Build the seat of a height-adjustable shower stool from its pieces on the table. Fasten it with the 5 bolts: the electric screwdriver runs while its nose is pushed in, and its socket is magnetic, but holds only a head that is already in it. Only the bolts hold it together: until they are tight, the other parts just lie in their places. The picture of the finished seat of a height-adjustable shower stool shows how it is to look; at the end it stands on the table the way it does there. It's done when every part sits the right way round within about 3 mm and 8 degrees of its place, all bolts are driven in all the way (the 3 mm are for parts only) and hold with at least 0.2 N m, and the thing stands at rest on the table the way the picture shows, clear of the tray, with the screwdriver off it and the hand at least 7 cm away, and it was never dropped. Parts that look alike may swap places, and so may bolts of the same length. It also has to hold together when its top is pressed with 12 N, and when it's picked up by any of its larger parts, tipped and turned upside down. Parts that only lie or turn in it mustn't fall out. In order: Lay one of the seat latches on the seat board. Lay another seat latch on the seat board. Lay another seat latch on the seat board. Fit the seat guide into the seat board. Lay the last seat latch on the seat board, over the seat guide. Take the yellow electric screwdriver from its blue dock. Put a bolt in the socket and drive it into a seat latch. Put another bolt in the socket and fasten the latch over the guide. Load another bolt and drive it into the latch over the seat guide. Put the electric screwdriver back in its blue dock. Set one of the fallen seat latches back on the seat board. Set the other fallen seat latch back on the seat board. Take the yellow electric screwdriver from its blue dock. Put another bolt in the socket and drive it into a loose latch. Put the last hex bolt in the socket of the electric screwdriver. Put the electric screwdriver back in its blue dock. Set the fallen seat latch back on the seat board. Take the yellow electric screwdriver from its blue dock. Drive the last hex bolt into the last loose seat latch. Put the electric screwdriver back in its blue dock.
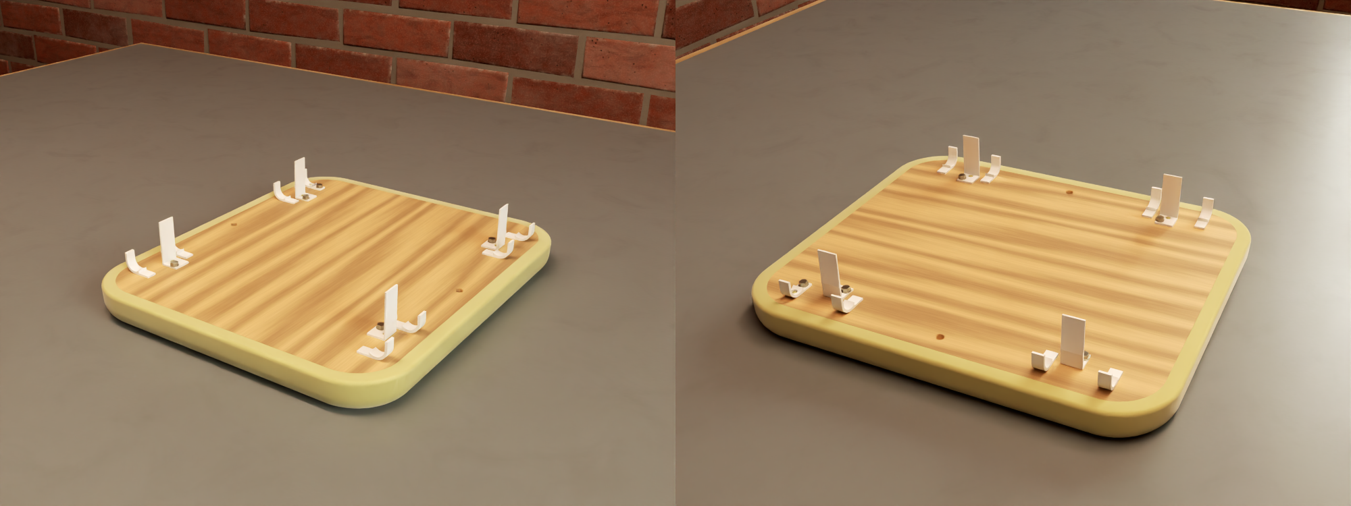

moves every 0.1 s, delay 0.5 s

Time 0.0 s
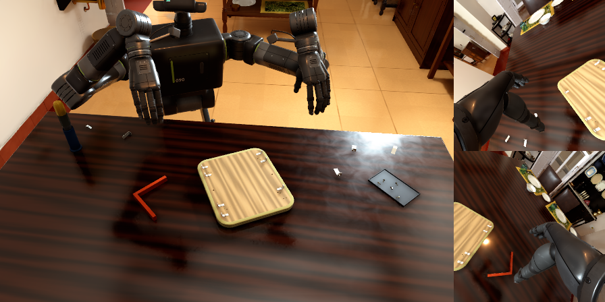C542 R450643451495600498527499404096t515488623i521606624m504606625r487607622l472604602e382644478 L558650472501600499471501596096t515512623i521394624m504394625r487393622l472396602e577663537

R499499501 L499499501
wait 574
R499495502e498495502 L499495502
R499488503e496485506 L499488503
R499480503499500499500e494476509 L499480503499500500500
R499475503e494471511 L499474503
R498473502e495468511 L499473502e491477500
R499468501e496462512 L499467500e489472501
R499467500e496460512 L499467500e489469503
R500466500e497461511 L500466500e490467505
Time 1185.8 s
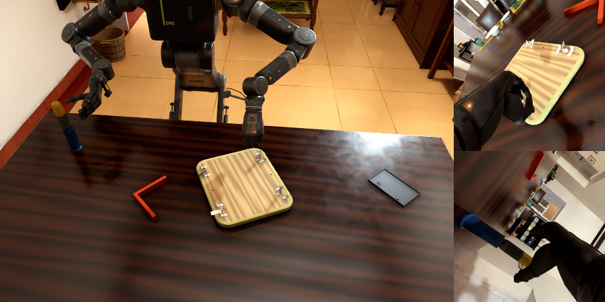C542 R356693519429506430570509429096t515488623i520604625m504596625r488601623l472602604e327672630 L518716492501600499510501600000t517459607i519449608m507456569r490459561l478460555e572655574

Rl500501497
Rl500500498
Rl500500499
hold
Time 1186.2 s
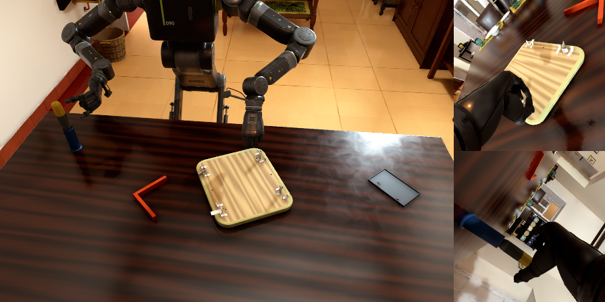C542 R356693519429506430570508429072t516488623i515605624m506544580r490540571l479538570e327672630 L518716492501600499510501600000t517459607i519449608m507456569r490459561l478460555e572655574

hold
hold
hold
L498497498500501500500t502495497i501504497
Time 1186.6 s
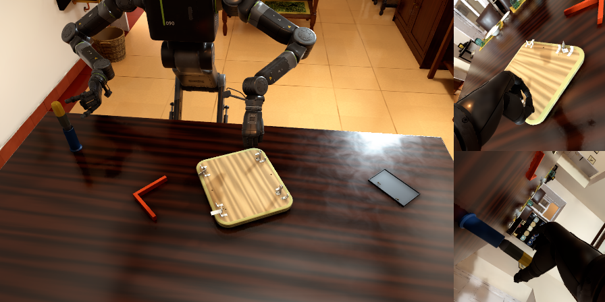C542 R356693519429506430570509429071t516488623i515606624m506543574r490540566l479539560e327672630 L518716492501600499510501600000t517459607i519449608m507456569r490459561l478460555e572655574

L492491490499505499500t502490494i502508494
L485484482499509499500t502489493i502510493m500500499
L477482475498513499500t502493496i501505496m500500501r500500501l501500501
L471484472498516500500t501500499i500499499m500501503r500500502l501501502
L468489472497517501500t501505500i499493500m500501504r500499503l500501504
L467495474497517501500t501504500i500496500m500501503r500500502l500500503
L466503477497517502500t500506501i499494501m500500502r500500502
L466509480497516503500t500504500m500499502
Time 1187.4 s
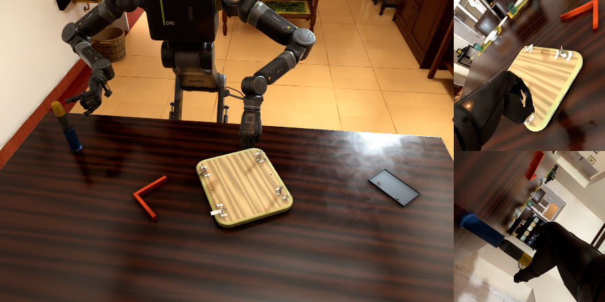C542 R356693519429506430570509429071t516488623i515606624m506543574r490540566l479539560e327672630 L515712488501600498517502599000t517458607i519449608m507456569r490459561l478460555e570655571

L467516484497515504500i499496500r500501501
L471520488497513504500t500502500r500501501
L479518493497510503500
L487511496498506502500
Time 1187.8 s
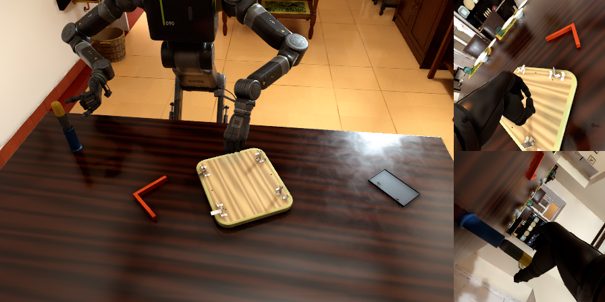C542 R355693519429506430570509429071t516488623i515606624m506543574r490540566l479539560e327672630 L502708476500600494540505592000t518462606i519444607m507457572r490459564l479461559e561656560

L495505498
L499501500
hold
hold
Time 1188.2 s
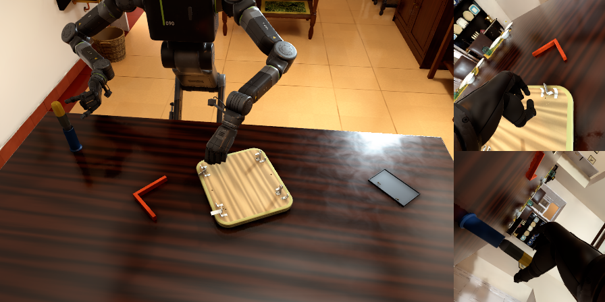C542 R355693519429506430570509429071t516488623i515606624m506543574r490540566l479539560e327672630 L488714468494599492559510580002t517466606i518440608m507456574r490460565l479461559e550661554

hold
hold
hold
hold
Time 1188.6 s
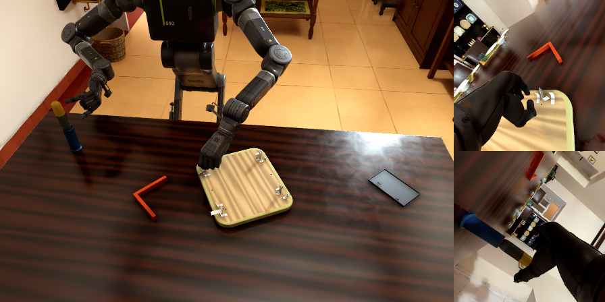C542 R355693519429506430570508429071t516488623i515606624m506543574r490540566l479539560e327672630 L484718467491599491563513577003t517466607i518439608m507456574r490460566l479461559e546663552

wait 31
L499500502
L494505507
L489510511499500501500e501503502
L488512511
L492512509
L495512505
L498511502
L499510500
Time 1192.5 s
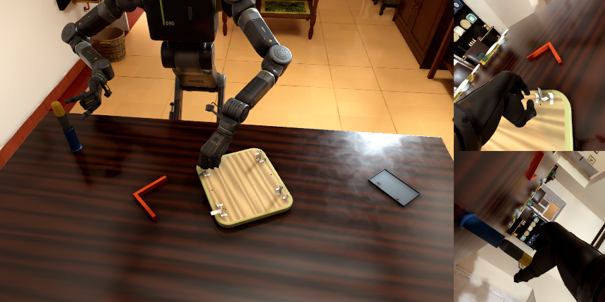C542 R355693519429506430570509429071t516488623i515606624m506543574r490540566l479539560e327672630 L483719468491599491562513577003t517466607i518439608m507456574r490460566l479461559e546663553

L499508499
L499505500
hold
hold
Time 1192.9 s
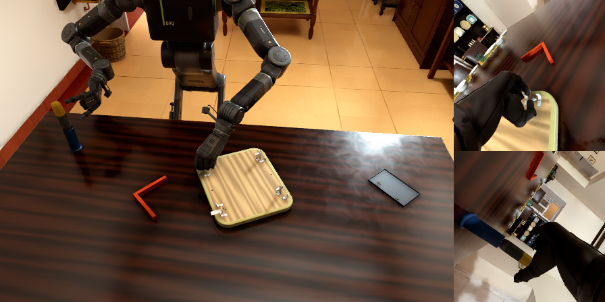C542 R355693519429506430570508429071t516488623i515606624m506543574r490540566l479539560e327672630 L480724471491599490562514577003t517466607i518439608m507456574r490460566l479461559e546665554

hold
hold
Lt500498500i500501500
L501499500t500495500i500505500
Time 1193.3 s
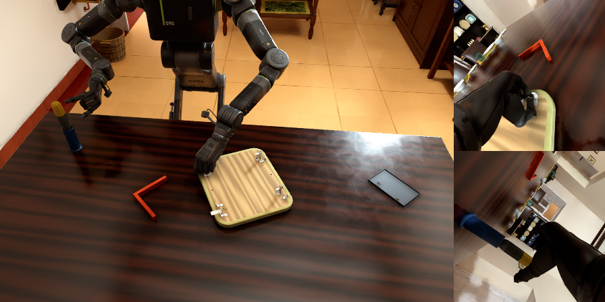C542 R355693519429506430570509429071t516488623i515606624m506543574r490540566l479539560e327672630 L479728471490599490562514577003t517466606i518439608m507456574r490460566l479461559e544667554

hold
Li501505500
Li501505500
Lt500499500i501505500
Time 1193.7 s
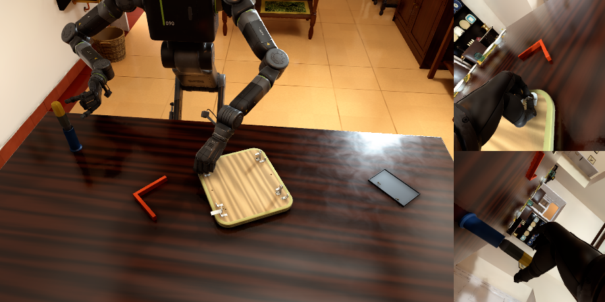C542 R355693519429506430570508429071t516488623i515606624m506543574r490540566l479539560e327672630 L479728471490599490562514577003t517466606i518439608m507456574r490460566l479461559e544667554

Lt500497500
Lt500500499i500501499
Lt501498498i500502498m500500497r500499498l500500498
Lr500500497
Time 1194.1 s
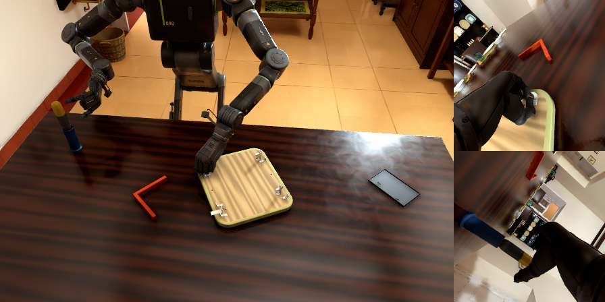C542 R355693519429506430570508429071t516488623i515606624m506543574r490540566l479539560e327672630 L479728471491599490562514577000t517462606i519444608m507456574r490460566l479461559e544667554

Lt500497499i500503499m500500497r500500497l500500497
Lt500497499m500500497r500500497
Lm500500497r500500497l501499498
Lm500500497r500499498l501499498
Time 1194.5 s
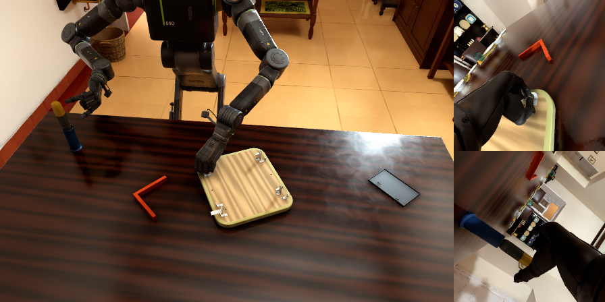C542 R355693519429506430570508429071t516488623i515606624m506543574r490540566l479539560e327672630 L479728471491599490562514577000t517461607i519448608m507456574r490460566l479461559e544667554

Li501503498m500500497r500499498l500499498
L501497500
L501493500r500499499
L502489500
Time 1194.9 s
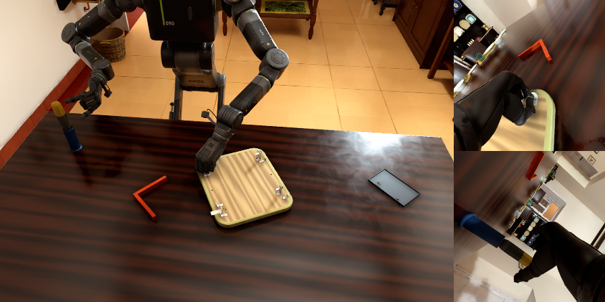C542 R355693519429506430570508429071t516488623i515606624m506543574r490540566l479539560e327672630 L479728471490599490562514577000t517461606i519448608m507456570r490460562l479461556e544667554

L504488499
L511491497
L520495494
L528499492
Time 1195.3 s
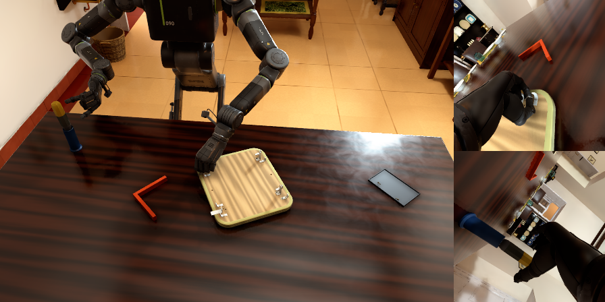C542 R355693519429506430570508429071t516488623i515606624m506543574r490540566l479539560e327672630 L479727471491599490562514577000t517461606i520448608m507456566r490459559l479459554e544667554

L531500491
L530500491
L529499492
L523501494
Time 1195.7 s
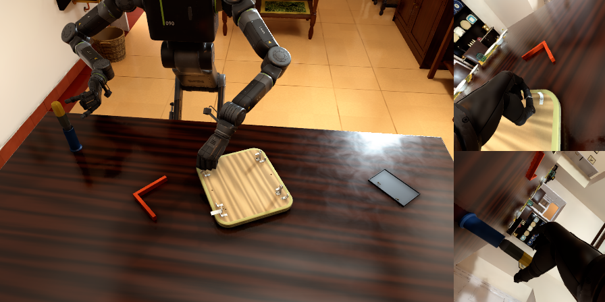C542 R355693519429506430570508429071t516488623i515606624m506543574r490540566l479539560e327672630 L482724470491599490562514577000t517461606i520448608m507456566r490458559l479459554e546665554

L513505497
L503508500
L500509501
L500507501
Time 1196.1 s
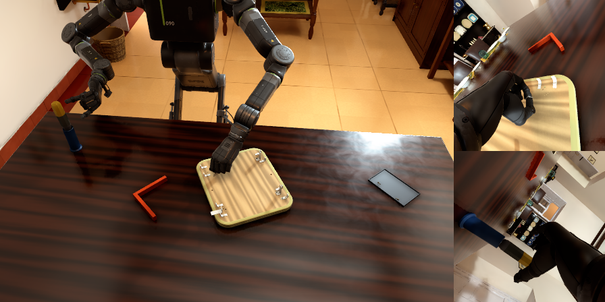C542 R355693519429506430570509429071t516488623i515606624m506543574r490540566l479539560e327672630 L493724467490599490562514577000t517461606i520448608m507456566r490458559l479459554e549664555

L500504500
L500500500
hold
hold
